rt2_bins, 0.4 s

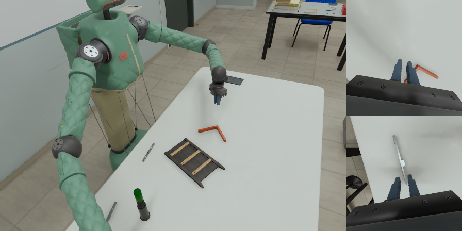R 760 -949 55, 0 0 -100, -23 97 0, 20. L 728 81 129, 0 -1 -100, 86 -51 0, 14. Camera 1070 -1028 1011, -40 65 -65, 88 46 -8

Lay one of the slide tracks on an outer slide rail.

0 127 126 105 130 126 128 209 128 128 128 128 128 128 223
